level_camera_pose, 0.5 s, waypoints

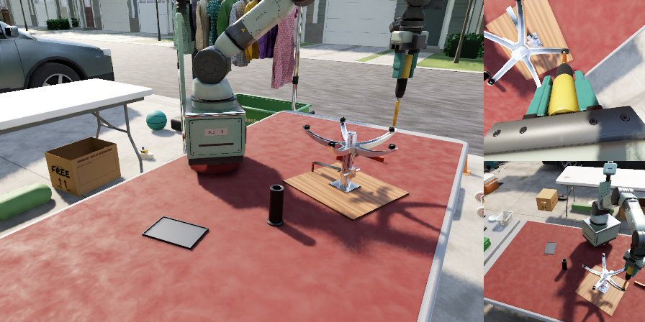R 495 171 1082, 1 100 0, 93 -1 36, 34. Camera 548, 0 40 92, 100 -1 0
R624543520501600500593499536034

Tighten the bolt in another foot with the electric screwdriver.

R624543522501600500593500536000
